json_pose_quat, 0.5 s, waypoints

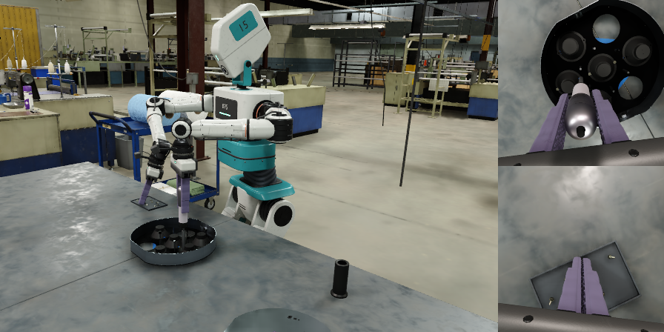R 486 -122 778, 33 -10 -94, -28 -96 0, 2. L 486 369 925, 1 1 -100, -10 -100 -1, 36. Base. Camera 932 1531 1409, -49 -83 -27, -86 50 3
{"right": {"position": [0.486, -0.122, 0.778], "rotation": [0.025, 0.974, -0.141, 0.174], "gripper": 0.002}, "left": {"position": [0.486, 0.369, 0.925], "rotation": [0.004, -0.999, 0.049, -0.005], "gripper": 0.036}, "base": [0.000, 0.000, 0.000]}

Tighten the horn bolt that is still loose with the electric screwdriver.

{"right": {"position": [0.486, -0.123, 0.776], "rotation": [0.026, 0.974, -0.143, 0.172], "gripper": 0.003}, "left": {"position": [0.486, 0.369, 0.919], "rotation": [-0.002, -0.999, 0.046, -0.004], "gripper": 0.000}}
